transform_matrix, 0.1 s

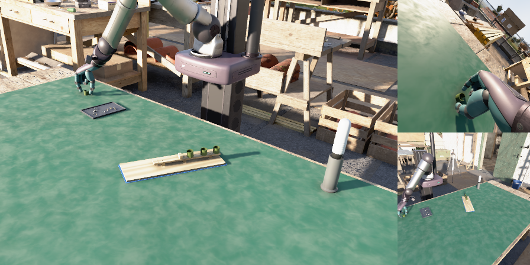R 377 -394 20, 0 0 -100, 34 -94 0, 20, tips 15 22 124, 15 71 125, 7 44 74, -10 41 66, -22 39 60. Base. Camera 1290 919 604, -71 -54 -44, -62 78 5
matrix: 0.942 0.337 -0.002 0.377 0.337 -0.942 0.002 -0.394 -0.001 -0.003 -1.000 0.020; gripper: 0.020; thumb: 0.015 0.022 0.124; index: 0.015 0.071 0.125; middle: 0.007 0.044 0.074; ring: -0.010 0.041 0.066; little: -0.022 0.039 0.060
base: 0.000 0.000 0.000

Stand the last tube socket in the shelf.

matrix: 0.942 0.336 -0.003 0.377 0.336 -0.942 0.002 -0.394 -0.002 -0.003 -1.000 0.020; gripper: 0.014; thumb: 0.015 0.027 0.124; index: 0.015 0.067 0.125; middle: 0.007 0.044 0.073; ring: -0.010 0.041 0.065; little: -0.021 0.039 0.059
